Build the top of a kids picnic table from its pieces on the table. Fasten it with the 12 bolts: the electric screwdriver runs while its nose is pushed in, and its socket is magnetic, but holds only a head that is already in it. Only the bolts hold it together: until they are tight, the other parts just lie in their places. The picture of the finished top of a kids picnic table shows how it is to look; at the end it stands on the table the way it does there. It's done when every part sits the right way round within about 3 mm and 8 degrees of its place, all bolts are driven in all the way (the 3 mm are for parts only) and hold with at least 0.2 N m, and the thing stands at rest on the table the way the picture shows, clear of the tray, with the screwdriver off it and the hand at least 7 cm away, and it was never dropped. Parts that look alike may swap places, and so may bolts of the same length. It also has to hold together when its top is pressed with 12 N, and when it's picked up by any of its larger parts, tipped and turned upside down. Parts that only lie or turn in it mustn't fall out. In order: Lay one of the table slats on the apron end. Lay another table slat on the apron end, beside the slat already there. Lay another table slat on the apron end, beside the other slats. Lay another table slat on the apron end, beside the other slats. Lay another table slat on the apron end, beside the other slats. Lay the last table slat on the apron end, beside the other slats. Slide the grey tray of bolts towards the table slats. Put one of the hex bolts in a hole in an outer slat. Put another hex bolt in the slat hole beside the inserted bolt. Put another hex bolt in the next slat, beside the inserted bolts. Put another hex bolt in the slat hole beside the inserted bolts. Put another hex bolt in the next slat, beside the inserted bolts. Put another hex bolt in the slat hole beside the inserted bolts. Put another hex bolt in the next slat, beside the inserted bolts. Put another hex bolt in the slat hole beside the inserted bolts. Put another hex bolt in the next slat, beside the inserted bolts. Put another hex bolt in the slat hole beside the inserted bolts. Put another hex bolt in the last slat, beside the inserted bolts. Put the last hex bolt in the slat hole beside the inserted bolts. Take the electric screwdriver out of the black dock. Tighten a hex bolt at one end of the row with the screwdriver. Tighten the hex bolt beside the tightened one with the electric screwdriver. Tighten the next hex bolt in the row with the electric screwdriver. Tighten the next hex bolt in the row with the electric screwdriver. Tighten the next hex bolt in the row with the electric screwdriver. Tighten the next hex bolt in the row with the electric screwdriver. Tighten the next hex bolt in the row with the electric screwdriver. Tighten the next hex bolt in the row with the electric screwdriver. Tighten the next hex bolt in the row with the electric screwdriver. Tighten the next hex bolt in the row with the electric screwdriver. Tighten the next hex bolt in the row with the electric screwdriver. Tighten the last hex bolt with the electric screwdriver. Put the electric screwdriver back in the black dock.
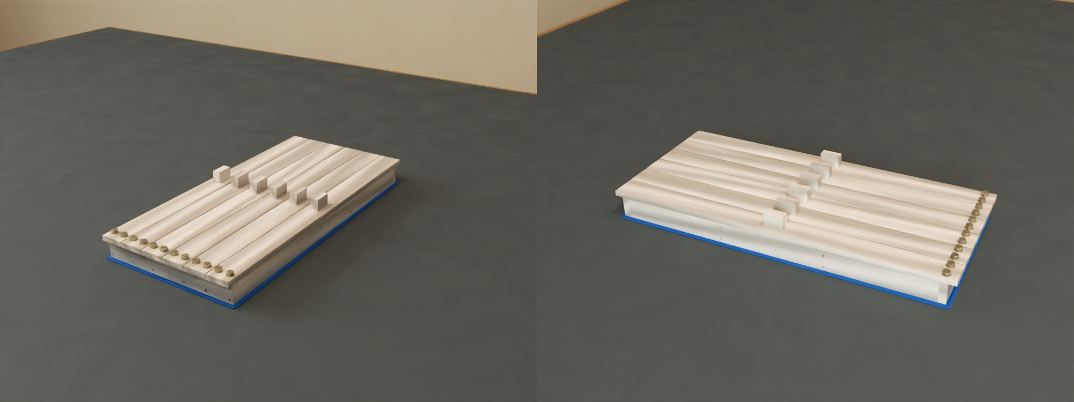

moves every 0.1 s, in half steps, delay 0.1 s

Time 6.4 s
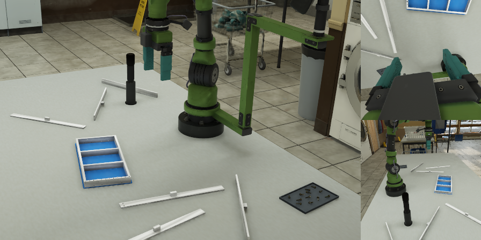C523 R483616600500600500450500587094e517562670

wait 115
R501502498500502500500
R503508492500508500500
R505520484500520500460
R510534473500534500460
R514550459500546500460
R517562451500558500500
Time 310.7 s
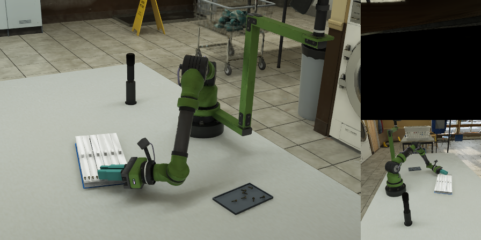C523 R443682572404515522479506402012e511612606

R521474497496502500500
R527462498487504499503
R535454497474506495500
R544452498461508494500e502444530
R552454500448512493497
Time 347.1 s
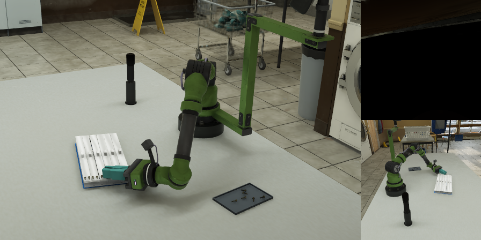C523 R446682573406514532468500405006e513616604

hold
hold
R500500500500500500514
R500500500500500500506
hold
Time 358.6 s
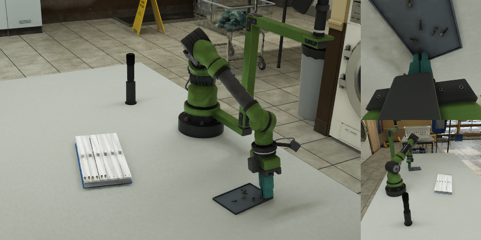C523 R564691560514599495469509595006e511596614

R499506502500500500488
R500504500
R500500500500500500500
hold
hold
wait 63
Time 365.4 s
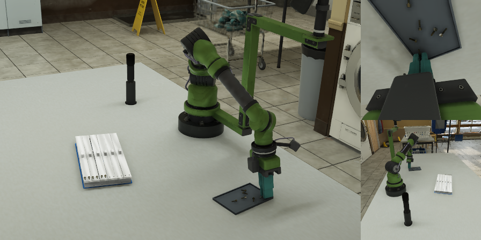C523 R563691560514599495469509595006e511596614

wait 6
R500500500500500500514
R500500500500500500504
hold
hold
hold
hold
hold
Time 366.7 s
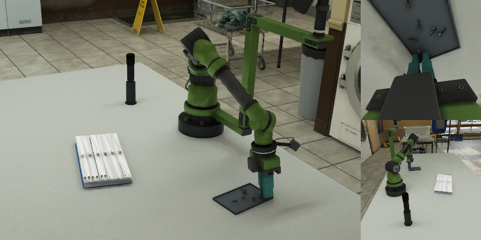C523 R563691560514599495469509595010e511596614

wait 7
R501502498
R501502498500500500490
hold
hold
hold
hold
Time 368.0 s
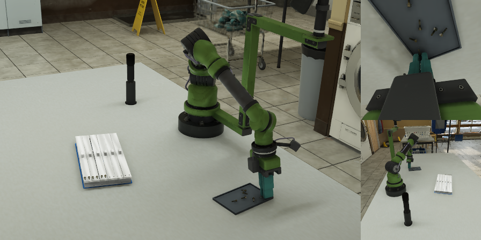C523 R564691560514599495469509595006e511596614

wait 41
R500498500
R500488500500498500500
R498482499501486503500
R496482500498468506500
R494488501497450508500
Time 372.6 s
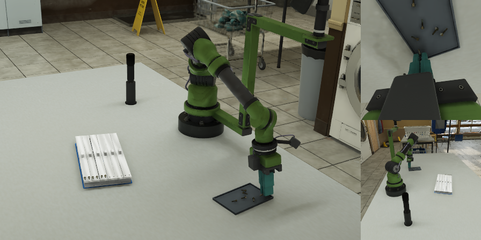C523 R563688560512599497458508590006e511595614

R493494503499438509500
R492500505502432508500
R492500505502432508500
R491500504502430508500e499514490
R491500504505430508500
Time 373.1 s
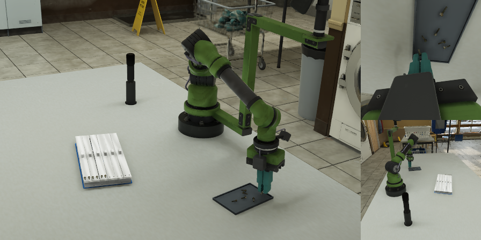C523 R561688561505600503412503547006e511598613

R491500504506430506500
R492500505507430504500
R491502504507432504500
R492502502508434503500
R495506504506448502500
